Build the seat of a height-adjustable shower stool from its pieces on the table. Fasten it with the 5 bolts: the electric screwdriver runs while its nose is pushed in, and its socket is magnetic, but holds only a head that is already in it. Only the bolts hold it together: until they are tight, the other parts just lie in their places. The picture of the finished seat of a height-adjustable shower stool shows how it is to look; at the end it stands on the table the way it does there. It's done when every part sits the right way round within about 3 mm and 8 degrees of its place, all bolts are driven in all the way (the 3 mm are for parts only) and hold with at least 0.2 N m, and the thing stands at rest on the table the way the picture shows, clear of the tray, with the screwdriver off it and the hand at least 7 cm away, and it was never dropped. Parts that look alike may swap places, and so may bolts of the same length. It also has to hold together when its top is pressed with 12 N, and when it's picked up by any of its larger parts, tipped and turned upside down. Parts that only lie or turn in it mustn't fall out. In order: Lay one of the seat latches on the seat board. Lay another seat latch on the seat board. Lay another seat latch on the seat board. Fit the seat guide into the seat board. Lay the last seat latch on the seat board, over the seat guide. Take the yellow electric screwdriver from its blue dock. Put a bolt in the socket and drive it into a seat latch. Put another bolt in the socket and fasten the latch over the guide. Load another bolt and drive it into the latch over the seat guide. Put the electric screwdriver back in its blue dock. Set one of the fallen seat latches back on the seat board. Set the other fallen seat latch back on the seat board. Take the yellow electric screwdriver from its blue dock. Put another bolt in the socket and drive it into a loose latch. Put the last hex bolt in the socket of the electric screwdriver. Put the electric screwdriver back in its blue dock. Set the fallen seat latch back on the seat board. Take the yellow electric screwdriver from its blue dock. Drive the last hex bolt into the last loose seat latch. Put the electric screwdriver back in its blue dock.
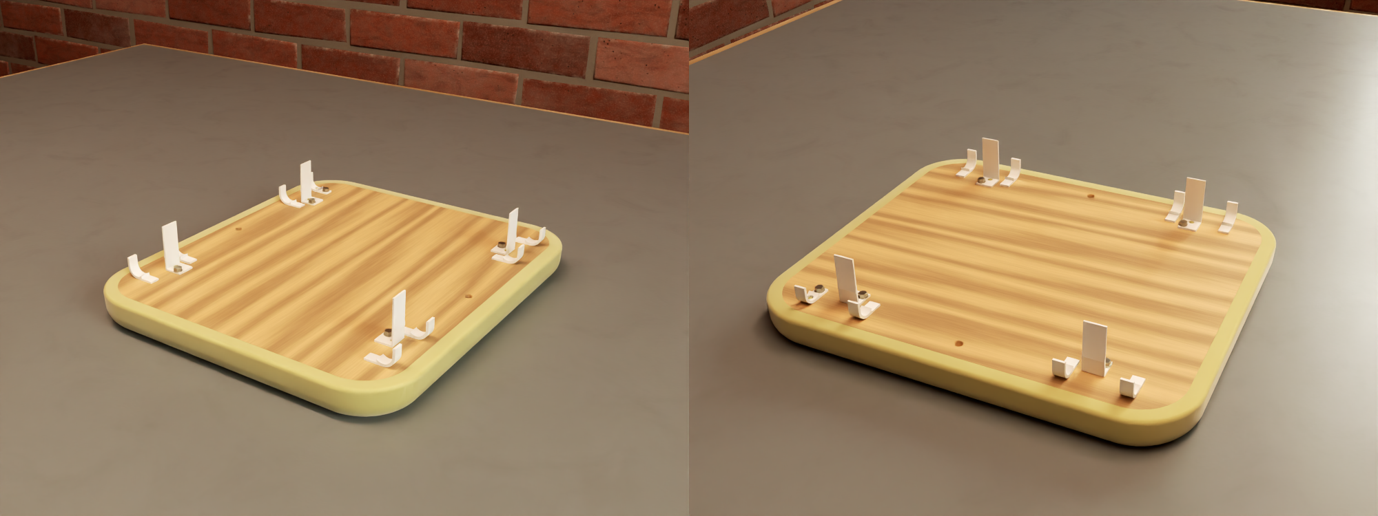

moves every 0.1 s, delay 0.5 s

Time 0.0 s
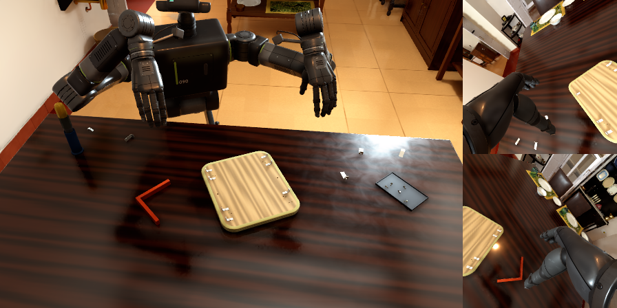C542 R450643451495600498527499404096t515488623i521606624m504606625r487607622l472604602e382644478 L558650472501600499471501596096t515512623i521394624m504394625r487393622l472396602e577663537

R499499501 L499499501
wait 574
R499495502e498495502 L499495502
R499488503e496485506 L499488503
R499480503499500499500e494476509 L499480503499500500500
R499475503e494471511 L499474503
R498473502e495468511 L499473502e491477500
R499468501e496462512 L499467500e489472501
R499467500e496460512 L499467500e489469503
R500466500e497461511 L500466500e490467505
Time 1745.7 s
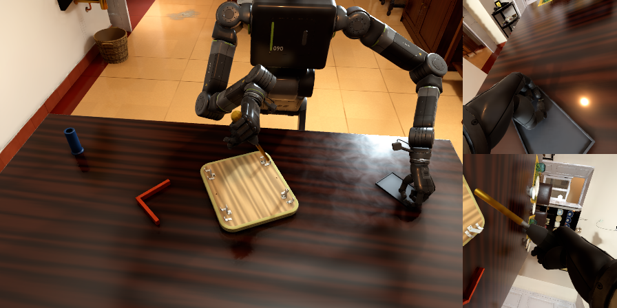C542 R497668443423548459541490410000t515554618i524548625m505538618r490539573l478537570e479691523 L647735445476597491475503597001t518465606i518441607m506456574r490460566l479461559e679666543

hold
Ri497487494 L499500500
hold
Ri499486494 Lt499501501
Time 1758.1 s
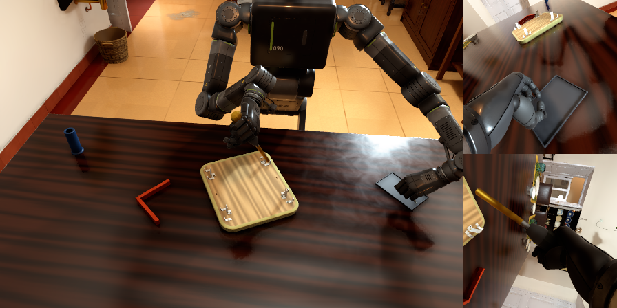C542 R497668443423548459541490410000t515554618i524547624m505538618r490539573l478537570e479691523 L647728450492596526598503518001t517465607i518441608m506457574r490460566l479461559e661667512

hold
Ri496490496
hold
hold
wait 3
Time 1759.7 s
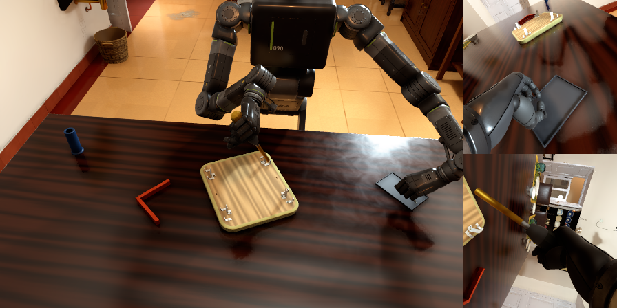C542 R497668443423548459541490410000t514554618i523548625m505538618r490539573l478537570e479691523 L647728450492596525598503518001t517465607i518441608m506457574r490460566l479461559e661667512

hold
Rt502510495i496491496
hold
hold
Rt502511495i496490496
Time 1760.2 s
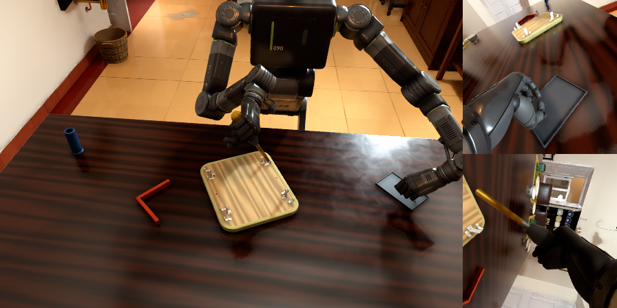C542 R497668443423548459541490410000t514554618i523547624m505538618r490539573l478537570e479691523 L647728450492596525598503518001t517465607i518441608m506457574r490460566l479461559e661667512

hold
Ri497488495
hold
hold
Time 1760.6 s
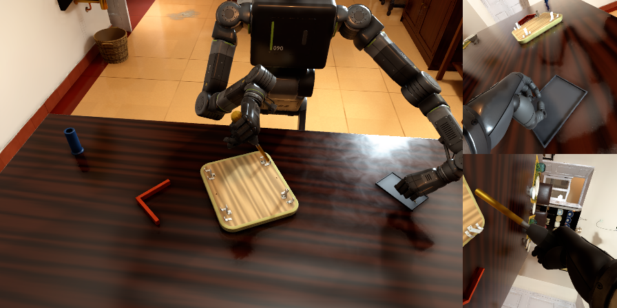C542 R497668443423548459541490410000t515554618i523547625m505538619r490539573l478537570e479691523 L647728450492596525598503518001t517465607i518441608m506457574r490460566l479461559e661667512

hold
hold
hold
hold
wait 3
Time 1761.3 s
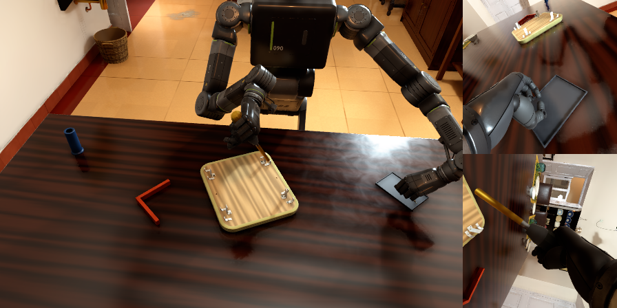C542 R497668443423548459541490410000t515554618i524548625m505538619r490539573l478537570e479691523 L647728450492596525598503518001t517465607i518441608m506457574r490460566l479461559e661667512

hold
hold
hold
hold
hold
hold
hold
hold
hold
Rt503511495
hold
hold
Rt503511494
hold
hold
Rt503511495
hold
hold
hold
hold
Ri495487494
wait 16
Rt504511494
hold
hold
Rt504511495
hold
hold
hold
hold
Rt503511495
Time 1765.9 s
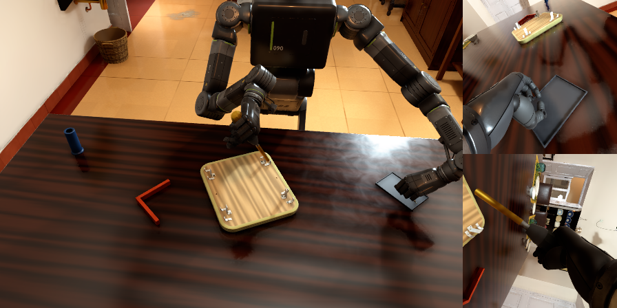C542 R497668443423548459541490410000t513554618i521548625m505537618r490539573l478537570e479691523 L647728450492596525598503518001t517465607i518441608m506457574r490460566l479461559e661667512

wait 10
L500498501500498500500
L503498499499494499500
Rt502511495 L506497497498489498500
L507497495498485497500e513498513
L509497494498482497500
L508497494498482497500
L508497494498482497500
L508496493497482497500
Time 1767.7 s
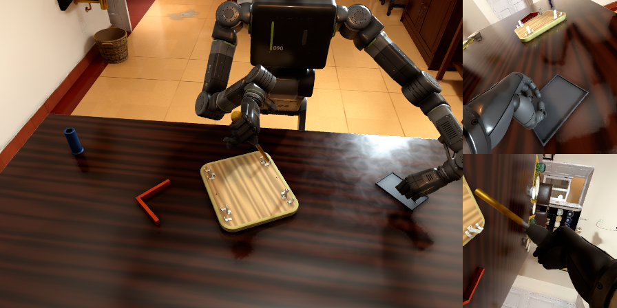C542 R497668443423548459541490410000t513554618i521548625m505537618r490539573l478537570e479691523 L648728449492597524597502524001t517465607i518441608m506457574r490460566l479461559e662667513

L508496493497482497500
L508497494497482497500
L509498494498482497500
L509498494498482497500
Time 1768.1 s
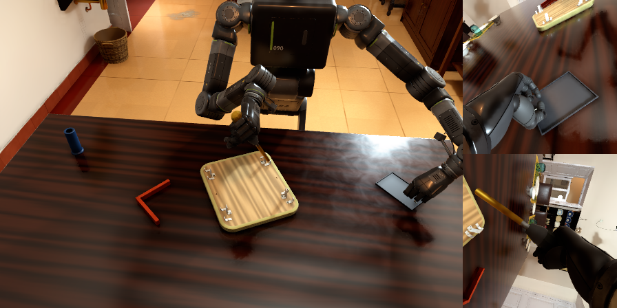C542 R498668443423548459541490410000t513554618i521548625m505537618r490539573l478537570e479691523 L651727446491598520588499547001t517465607i518441608m506457574r490460566l479461559e667666519

L509497493498482497500
Ri499488495 L508497494497482497500
L508498494497482497500e509492509
Rt501511495 L508498494498482496500
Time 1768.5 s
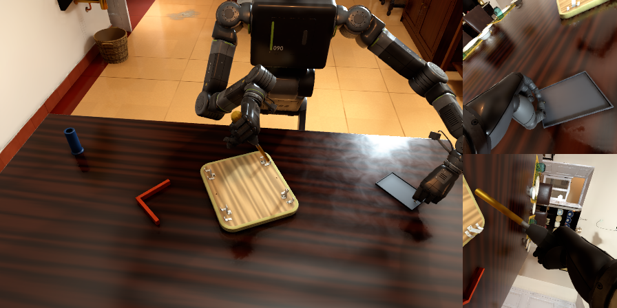C542 R497668443423548459541490410000t513554618i521548625m505537618r490539573l478537570e479691523 L655726443491599514572497569001t517465607i518441608m506457574r490460566l479461559e672666525

Ri497488495 L509497494498482496500
Ri497489495 L508497494498482497500
L508497494498482497500
L508497493498482497500
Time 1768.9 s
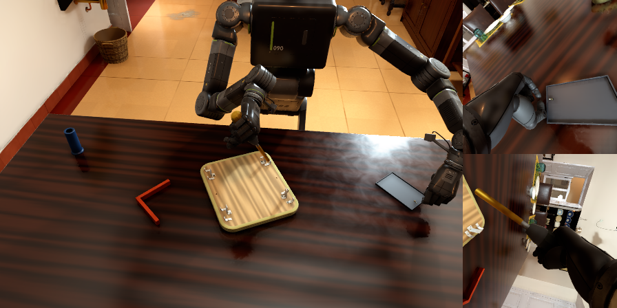C542 R497668443423548459541490410000t514554618i521548625m505537618r490539573l478537570e479691523 L659726440492599509554497584001t517465607i518441608m506457574r490460566l479461559e675664530

Ri497491497 L508497493497482496500
L507497493497483497500
L507497494498484497500
L505497495499488498500
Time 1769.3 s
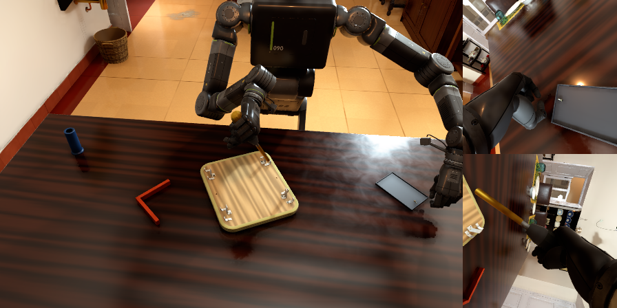C542 R497668443423548459541490410000t515554618i524547625m505538619r490539573l478537570e479691523 L663725437495600504527497596001t517465607i518441608m506457574r490460566l479461559e678661532

L503497497499493498500
L501498499499497499500
L499499501
hold
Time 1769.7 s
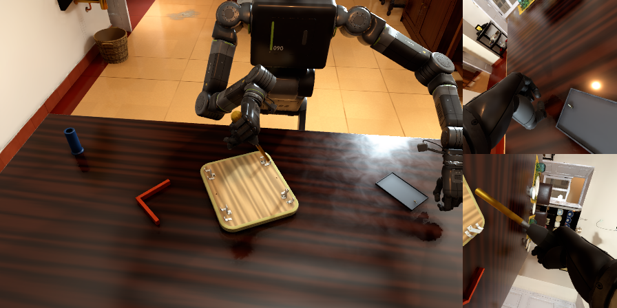C542 R497668443423548459541490410000t515554618i526549625m505538619r490539573l478537570e479691523 L667725434499600500502500600001t517465607i518441608m506457574r490460566l479461559e678660533

hold
Rt500510495
hold
hold
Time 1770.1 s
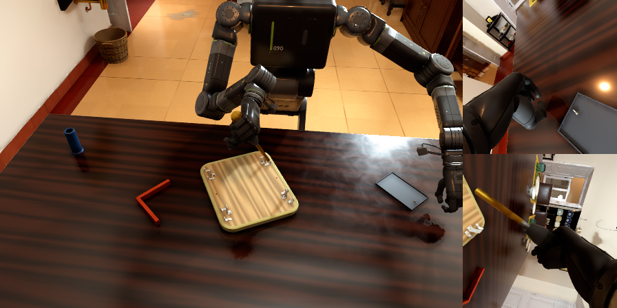C542 R497668443423548459541490410000t515554618i526548625m505538619r490539573l478537570e479691523 L668725432501600499492501600001t517465607i518441608m506457574r490460566l479461559e678661532

Ri494489495
hold
Rt501511495
Ri497487494
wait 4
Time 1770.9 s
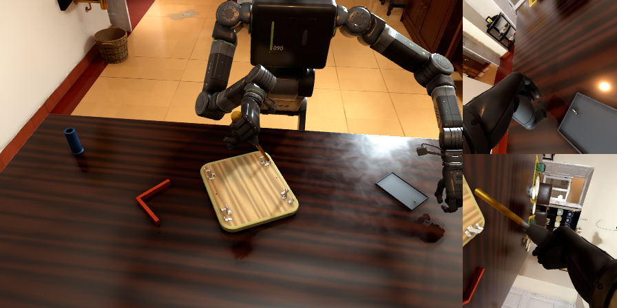C542 R497668443423548459541490410000t514554618i522549625m505538618r490539573l478537570e479691523 L668725432501600499493501600001t517465607i518441608m506457574r490460566l479461559e678661532

hold
hold
hold
hold
hold
hold
hold
hold
Rt502511494
hold
hold
hold
hold
hold
hold
hold
Rt501511495
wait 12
Rt500511495
hold
hold
B500501500
B500508500
B500521500
Rt500511494 B500534500
B500542500
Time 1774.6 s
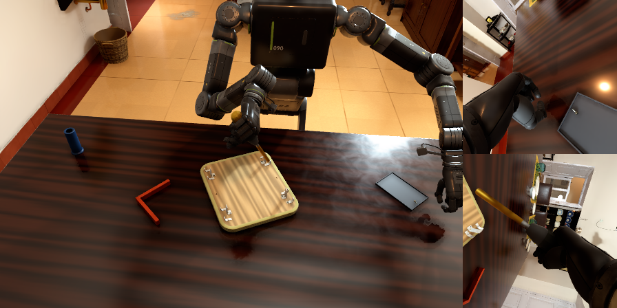C542 R497668443423548459541490410000t513554619i520548625m505537618r490539573l478537570e479691523 L668725432501600499493501600001t517465607i518441608m506457574r490460566l479461559e678661532

B500545500
B500541500
B500531499
B500518499
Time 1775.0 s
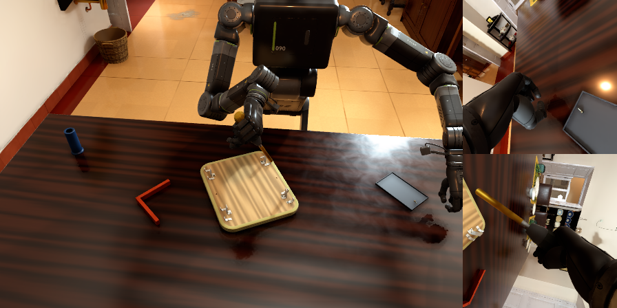C542 R501668442423549459541489410000t513554619i520548625m505537618r490539573l478537570e483691523 L672724432502600499493501600001t517465607i518441608m506457574r490460566l479461559e682661532

Rt499510495
hold
hold
hold
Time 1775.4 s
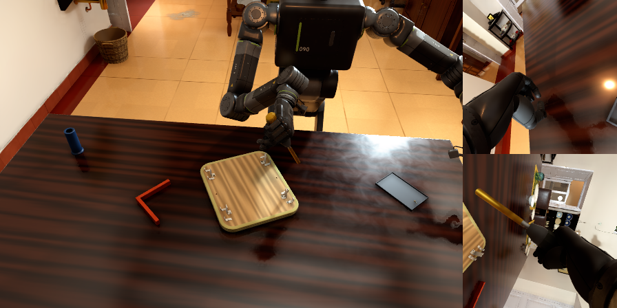C542 R523667440422548459542490410000t513554618i520548625m505537618r490539573l478537570e501691521 L693726430500600499493501600001t517465607i518441608m506457574r490460566l479461559e700661530

hold
hold
hold
hold
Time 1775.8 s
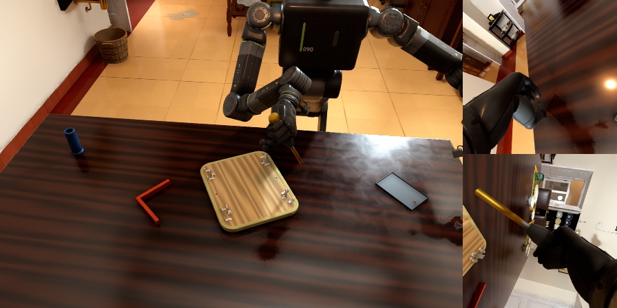C542 R523668440423549459541489409000t513554618i520548625m505537618r490539573l478537570e505691521 L693724429501600499493501600001t517465607i518441608m506457574r490460566l479461559e704661529

hold
hold
hold
hold
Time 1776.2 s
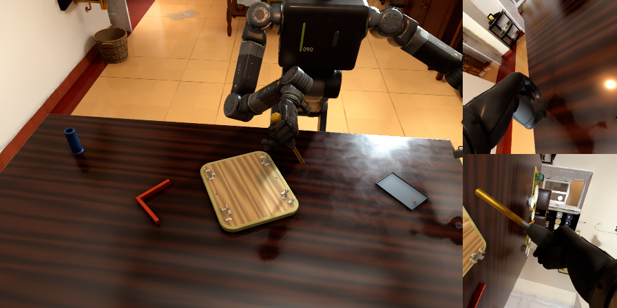C542 R524668440422548459541490409000t513554618i520548625m505537618r490539573l478537570e506691521 L694725429501600499493501600001t517465607i518441608m506457574r490460566l479461559e704661529

Rt498510495
hold
hold
Rt498510494
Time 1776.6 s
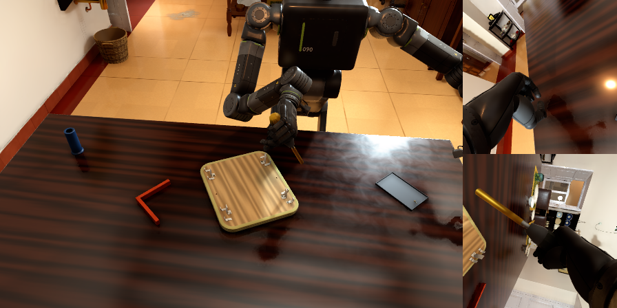C542 R524668440423548459541490409000t513554618i520548625m505537618r490539573l478537570e505691521 L694725429501600499493501600001t517465607i518441608m506457574r490460566l479461559e704661529

hold
L498499501500501500500
Rt498510495i500489495 L492499502500506501500
L485500504501511503500
Rt497510495i499492497 L479500505501514504500
Ri498498500 L475501505502517505500
L475501505502518505500
Ri497492497 L475501505502518505500
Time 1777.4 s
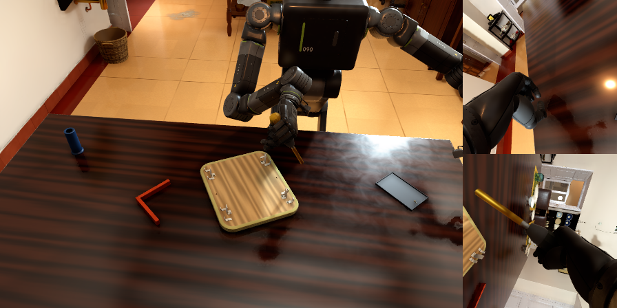C542 R524668440422548459541490409000t513554618i520548625m505537618r490539573l478537570e506691521 L694725429501600499493501600001t517465607i518441608m506457574r490460566l479461559e704661529

Ri497490496 L475501505501518505500
L475501506501518506500
Ri497492497 L476500506502518505500
Ri497494498 L476500505502518505500
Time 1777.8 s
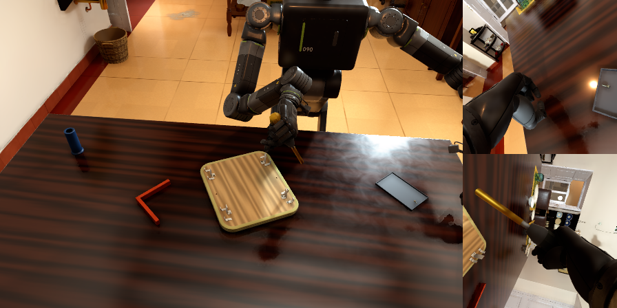C542 R524668440422548459541490409000t514554618i525550626m505538618r490539573l478537570e506691521 L685726431495600502516499599001t517465607i518441608m506457574r490460566l479461559e704662528

L475501505502518505500
Ri496492497 L474501506502518505500
Ri496491496 L475500505501518505500
Rt497510495i497490496 L477501505501516505500
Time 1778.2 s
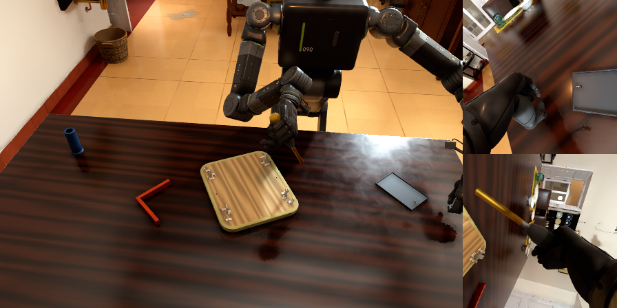C542 R524668440422548459541490409000t515554618i525548625m505538618r490539573l478537570e506691521 L675727433488599506542499591001t517465607i518441608m506457574r490460566l479461559e701665526

L483500504501512504500
Ri497492497 L489500503501509502500
Ri496493497 L495499502
Ri496492497
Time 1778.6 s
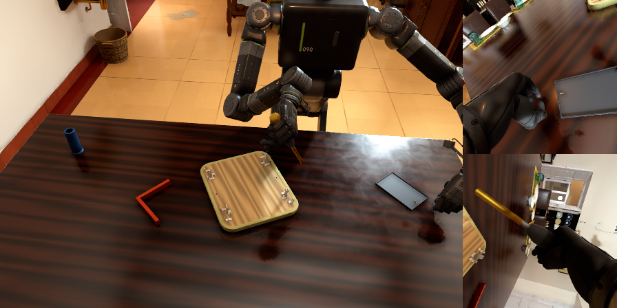C542 R524668440422548459541490409000t514554618i524549625m505538618r490539573l478537570e506691521 L664728435483598513564501577001t517465607i518441608m506457574r490460566l479461559e696668521

Ri496490496
hold
hold
hold
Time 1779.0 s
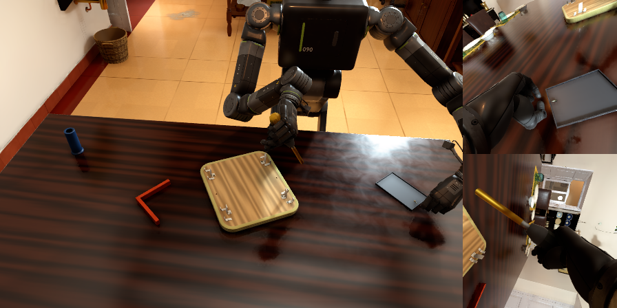C542 R524668440422548459541490409000t515554618i525549625m505538618r490539573l478537570e506691521 L658728436481597517576503565001t517465607i518441608m506457574r490460566l479461559e691671516

hold
Ri497490496
hold
hold
Rt498510495i496491496
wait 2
Ri496490496
hold
Ri496490496
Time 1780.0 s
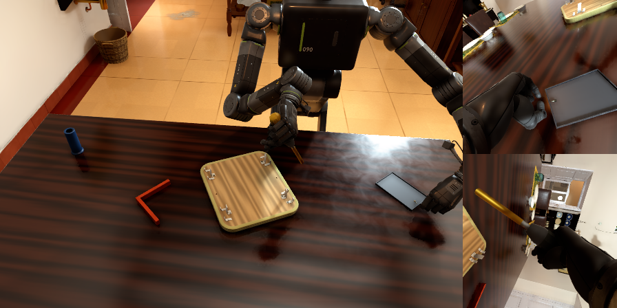C542 R524668440422548459541490409000t515554618i525549625m505538618r490539573l478537570e506691521 L658729436481597517576503565001t517465607i518441608m506457574r490460566l479461559e691671516

Ri497489496
hold
hold
Ri496493497
Ri496494497
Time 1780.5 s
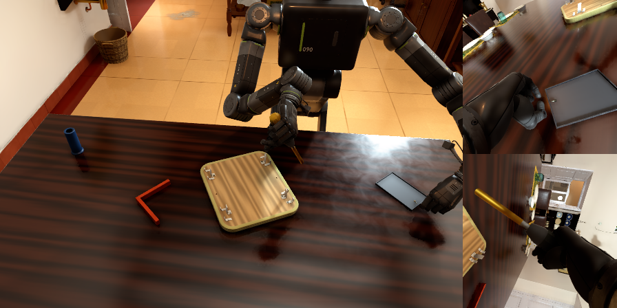C542 R524668440422548459541490409000t514554618i523549625m505538618r490539573l478537570e506691521 L658729436481597517576503565001t517465607i518441608m506457574r490460566l479461559e691671516

Ri497492497
Ri497490496
Ri497491496
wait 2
Rt499510495
hold
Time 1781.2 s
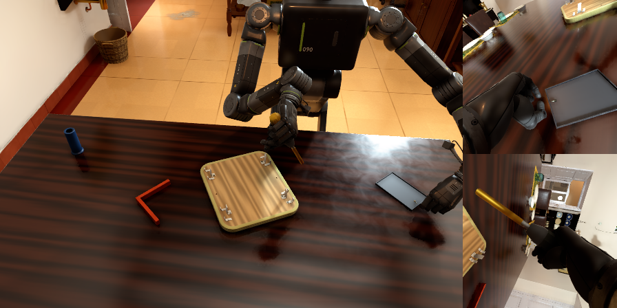C542 R524668440422548459541490409000t515554618i524548625m505538619r490539573l478537570e506691521 L658729436481597517576503565001t517465607i518441608m506457574r490460566l479461559e691671516

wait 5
Ri495490496
Rt500511495
hold
Ri497489495
hold
hold
Ri496493497
hold
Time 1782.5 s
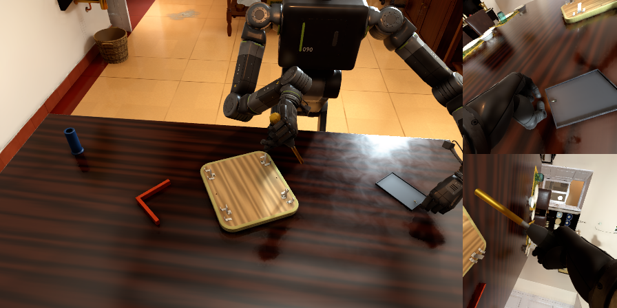C542 R524668440422548459541490409000t514554618i523549625m505538618r490539573l478537570e506691521 L658729436481597517576503565001t517465607i518441608m506457574r490460566l479461559e691671516

hold
Ri496491496
Ri496490496
hold
hold
Rt500510495i496488495
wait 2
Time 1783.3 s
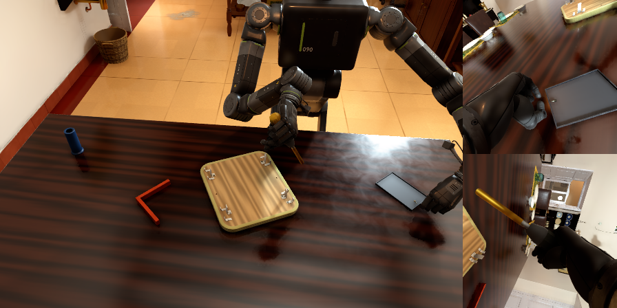C542 R524668440422548459541490409000t515554618i524548625m505538619r490539573l478537570e506691521 L658729436481597517576503565001t517465607i518441608m506457574r490460566l479461559e691671516

Ri496489495
hold
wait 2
Ri496491496
hold
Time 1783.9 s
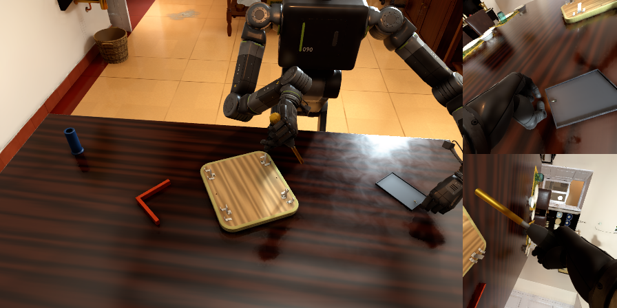C542 R524668440422548459541490409000t515554618i524548625m505538619r490539573l478537570e506691521 L658729436481597517576503565001t517465607i518441608m506457574r490460566l479461559e691671516

hold
hold
Rt501510495
hold
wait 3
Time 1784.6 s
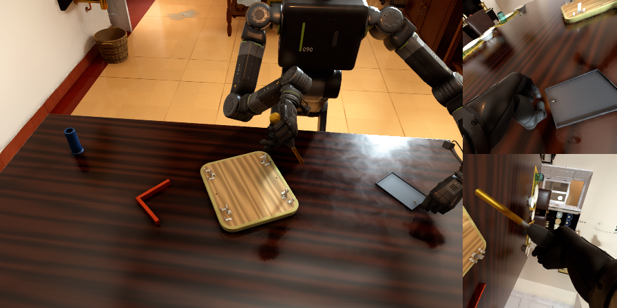C542 R524668440422548459541490409000t515554618i524547625m505538619r490539573l478537570e506691521 L658729436481597517576503565001t517465607i518441608m506457574r490460566l479461559e691671516

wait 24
L498499503
L494501510501501500500
L491503517502502499500
L491506515
L494508509
Ri496490496 L497509504500500499500
L499508502
Ri496489495 L499505501500500500500
Ri497487494
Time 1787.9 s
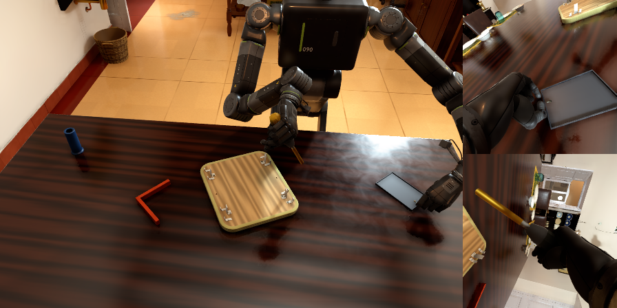C542 R524668440422548459541490409000t515554618i524547625m505538619r490539573l478537570e506691521 L656730439482597519577502564001t517465607i518441608m506457574r490460566l479461559e692671518

hold
Ri497489495
Ri496493497
hold
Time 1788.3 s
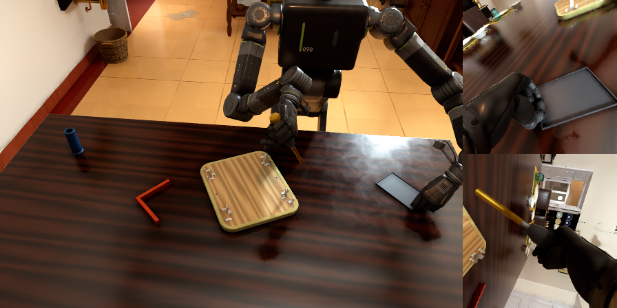C542 R524668440422548459541490409000t514554618i523549625m505538618r490539573l478537570e506691521 L655734442484597519577500564001t517465607i518441608m506457574r490460566l479461559e692673520

Ri496491496
L499499501
Ri496489495 L499500501
L499501501
hold
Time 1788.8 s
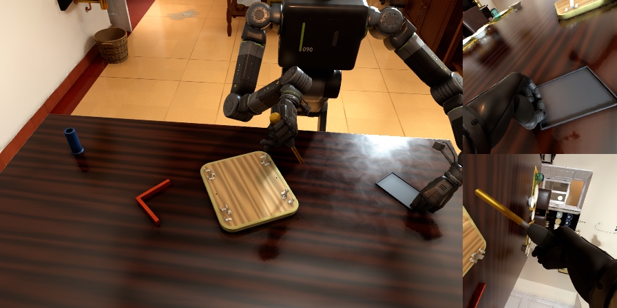C542 R524668440422548459541490409000t515554618i524548625m505538619r490539573l478537570e506691521 L655734442483597519577501564001t517465607i518441608m506457574r490460566l479461559e692673520

Ri496490496 L499501501
Ri496491496
hold
Ri496488495
Lt500501500
Rt502510495 Le496506501
Ri499486494 Li500500499
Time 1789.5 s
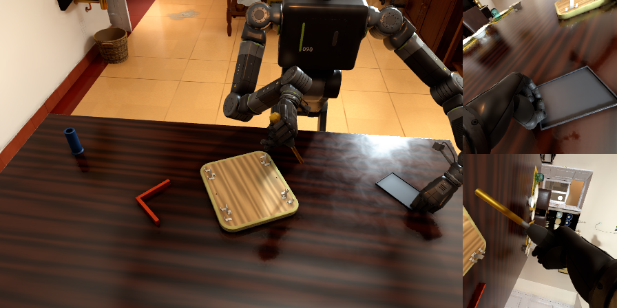C542 R524668440422548459541490409000t515554618i523548625m505538619r490539573l478537570e506691521 L655735442483597519577501564000t518464606i518441608m506457574r490460566l479461559e692673520

Lt500496500i501505500
hold
Rt504511495
Li500504500
Lt500501499i500502499m500500499
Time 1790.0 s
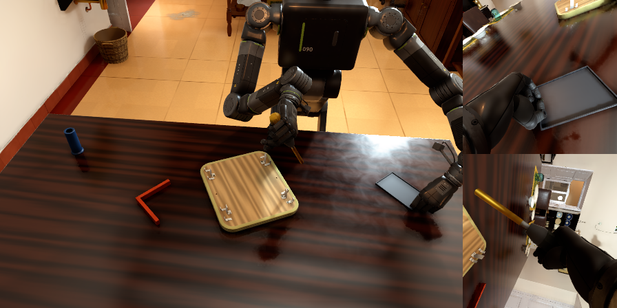C542 R524668440422548459541490409000t513554618i520549625m505537618r490539573l478537570e506691521 L654735442483597519577501564001t518465606i518442608m506457574r490460566l479461559e691674520

Rt503511495 Lt500499499i500503499m500500497r500500497l500499498
hold
Lm500500497r500500497l500500497
Lm500500497r500500497l500500498
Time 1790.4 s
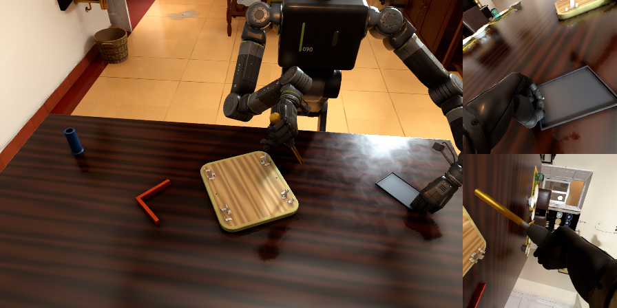C542 R524668440422548459541490409000t513554618i519548625m505537618r490539573l478537570e506691521 L655735442483597519577501564000t518461606i519446608m506456574r490460566l479461559e691674520

Lt500498499m500500497l500500498
L500499502t500497499i500503499m500500497r500499497l500499498
L500495502m500500497
L499491502m500500497r500499498l500499498
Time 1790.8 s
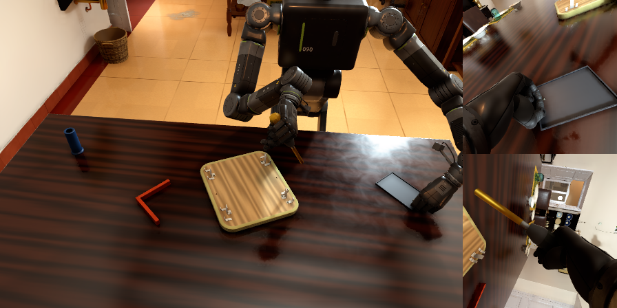C542 R524668440423548459541490409000t513554618i519548625m505537618r490539573l478537570e506691521 L654735442483597519577501564000t518462605i519448607m506456571r490460563l479460557e691674520

L499489501t501496498i501503498m500499498r500499498
Rt502511495 L499490501
hold
Lt500496498m500500499l500500499
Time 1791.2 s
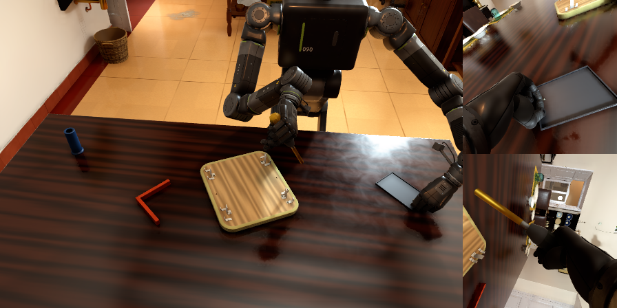C542 R524668440422548459541490409000t513554618i519548625m505537618r490539573l478537570e506691521 L655735442483597519577501564000t518462606i519449607m507456568r490459560l478460554e691674520

hold
hold
hold
hold
